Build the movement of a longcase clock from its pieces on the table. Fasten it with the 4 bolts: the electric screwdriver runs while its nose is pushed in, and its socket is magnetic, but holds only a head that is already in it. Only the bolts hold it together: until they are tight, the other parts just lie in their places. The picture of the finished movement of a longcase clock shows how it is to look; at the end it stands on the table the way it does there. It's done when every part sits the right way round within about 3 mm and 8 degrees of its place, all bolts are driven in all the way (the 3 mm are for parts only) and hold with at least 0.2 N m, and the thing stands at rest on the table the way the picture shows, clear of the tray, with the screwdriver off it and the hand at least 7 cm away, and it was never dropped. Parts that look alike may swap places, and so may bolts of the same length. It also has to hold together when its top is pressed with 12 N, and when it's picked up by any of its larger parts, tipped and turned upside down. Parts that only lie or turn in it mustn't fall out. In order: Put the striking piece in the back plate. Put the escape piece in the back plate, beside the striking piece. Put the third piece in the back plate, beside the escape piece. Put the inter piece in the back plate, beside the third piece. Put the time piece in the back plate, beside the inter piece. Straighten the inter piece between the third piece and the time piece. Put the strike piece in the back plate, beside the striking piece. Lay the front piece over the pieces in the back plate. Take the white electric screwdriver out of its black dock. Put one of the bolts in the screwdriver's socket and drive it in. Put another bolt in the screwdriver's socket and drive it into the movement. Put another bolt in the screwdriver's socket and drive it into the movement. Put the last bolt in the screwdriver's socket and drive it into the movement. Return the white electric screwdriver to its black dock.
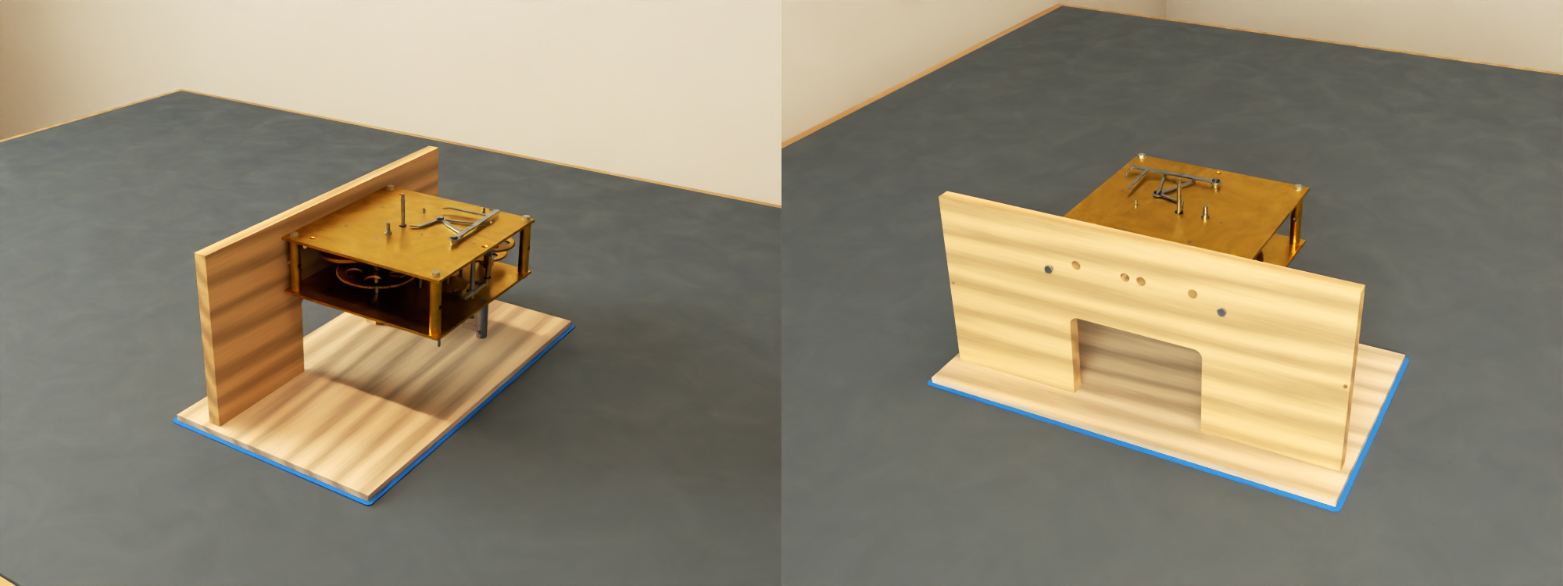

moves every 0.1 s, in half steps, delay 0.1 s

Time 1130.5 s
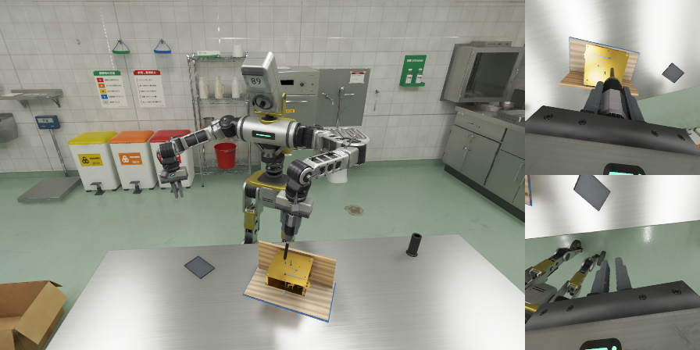C527 R404663520509600496403508476012e384628589 L523649436491600502407491536032e580598485

R477480509504476511500 L543500444494498490500
L529498459496498493500
R498498501500498500500 L519498477497500495500
L508498490
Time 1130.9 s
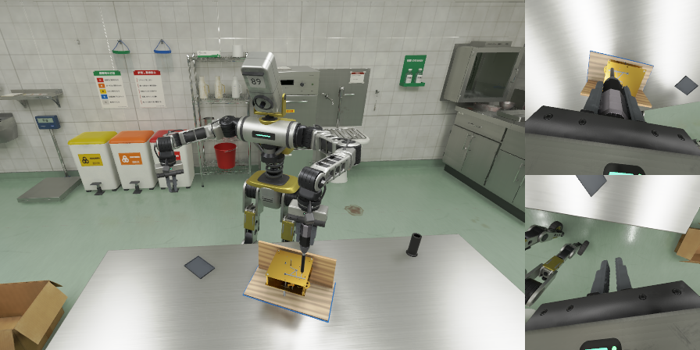C527 R398658522500600500410500456012e383623589 L533649424498600498406499535032e575598484

hold
hold
hold
hold
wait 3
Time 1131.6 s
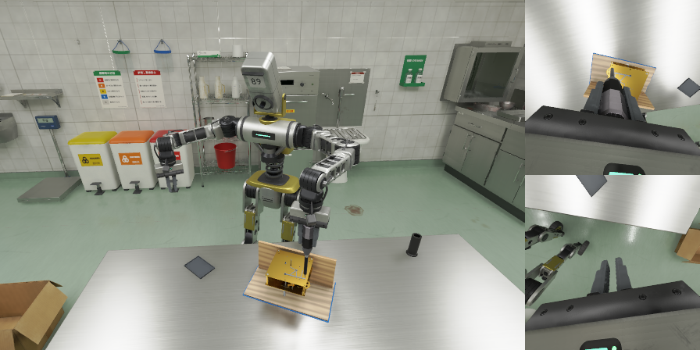C527 R398658522500600500410500456012e383623589 L534649423500600498406501535032e574598484

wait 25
L500504500
L500516500
L500522500e500502500
Re500494500 L500522500
L498518501
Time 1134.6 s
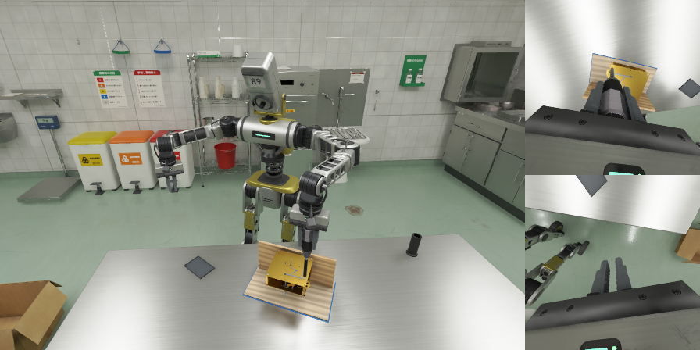C527 R398658522500600500410500456012e383623589 L534652422500600498406501535032e575599484

L501520502
L500520500
L499516498
L500512500
